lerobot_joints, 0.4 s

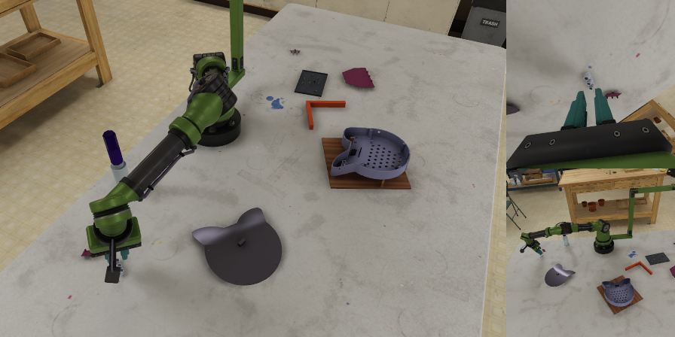R joints 52 67 -57 60 5 96 97, 68 -525 60, -29 10 -95, -65 -75 12, 19. Camera 542 -841 811, -31 64 -70, 90 44 1
{"j1.pos": 51.7, "j2.pos": 66.9, "j3.pos": -56.9, "j4.pos": 59.8, "j5.pos": 5.2, "j6.pos": 95.7, "j7.pos": 97.3, "grip.pos": 20}

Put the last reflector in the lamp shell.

{"j1.pos": 47.3, "j2.pos": 74.6, "j3.pos": -61.7, "j4.pos": 54.7, "j5.pos": -3.6, "j6.pos": 101.4, "j7.pos": 104.2, "grip.pos": 20}
